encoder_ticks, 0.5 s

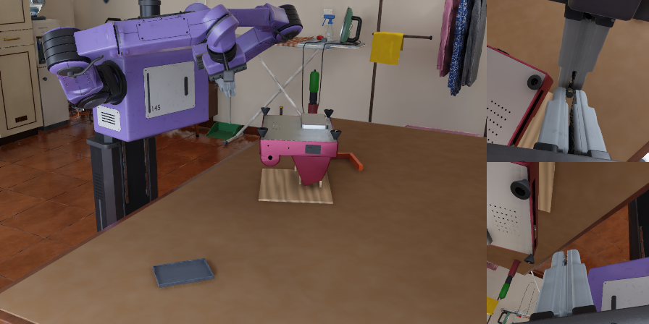R joints 125 42 77 99 -2 -97 -65, 415 -56 310, -28 50 -82, -54 -79 -29, 3. L joints 122 22 100 121 -58 -110 -82, 383 -37 318, 62 -15 -77, -54 -79 -29, 8. Torso joints 644. Base. Camera 1325 -1069 587, -61 72 -33, 76 65 1
3468,2527,2927,3177,2024,940,1308,3,3437,2293,3181,3430,1391,793,1112,8,644,0,0,2048

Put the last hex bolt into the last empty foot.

3464,2526,2923,3161,2028,926,1301,14,3437,2293,3180,3430,1391,793,1113,0,644,0,0,2048
